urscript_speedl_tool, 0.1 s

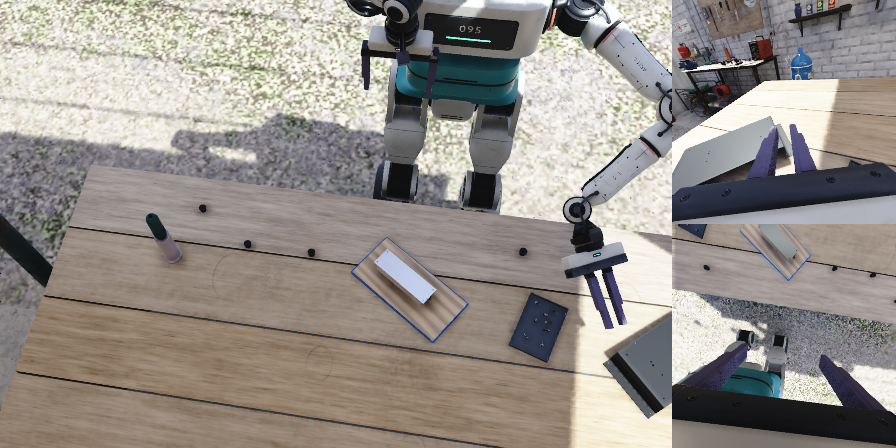R 89 1304 1009, 0 100 0, -99 0 16, 128. L 557 1532 526, 27 33 -90, -96 1 -28, 21. Base. Camera 1661, -3 89 45, 100 4 0

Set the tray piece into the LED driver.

speedl(in_tool([0.000, 0.000, 0.000, 0.00, 0.00, 0.00]), a=5) # right
rq_move(0) # right
speedl(in_tool([-0.173, 0.002, 0.083, 0.63, 0.05, -0.53]), a=5) # left
rq_move(220) # left
set_base([0.000, 0.000, 0.00])
